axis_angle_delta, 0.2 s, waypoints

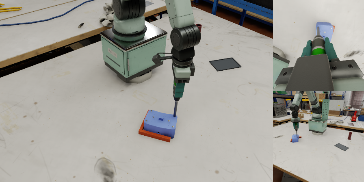R 405 -113 200, 0 0 -100, 79 -61 0, 34. Camera 875 -688 816, -59 48 -65, 63 78 0

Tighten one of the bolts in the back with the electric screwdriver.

position: -0.1 -0.1 -0.6; rotation: -0.92 0.38 0.01 0.5; gripper: 0.0
